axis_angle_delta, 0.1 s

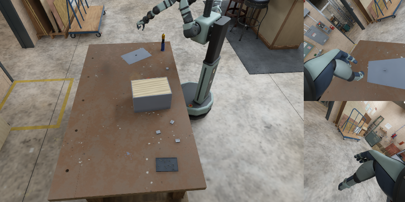R 542 -359 282, 17 16 -97, 96 -27 13, 81, tips 13 -10 103, 18 89 104, 3 89 105, -11 90 102. L 519 385 351, 14 -7 -99, -90 -42 -10, 18, tips 13 -18 104, 14 -60 105, 5 -37 61, -9 -34 54. Base. Camera -692 1629 1251, 43 -51 -75, -76 -65 0

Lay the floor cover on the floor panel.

right position: 0.0 0.0 0.0; rotation: 0.92 0.39 -0.06 0.1; thumb: 0.0 0.0 0.0
left position: 2.0 0.6 -4.7; rotation: -0.02 0.01 1.00 8.2; gripper: 0.0; thumb: 0.1 -1.5 -0.7; index: 0.1 1.5 -0.8; middle: 0.0 0.0 -0.1; ring: 0.0 0.0 0.0
base: 0.0 0.0 0.0
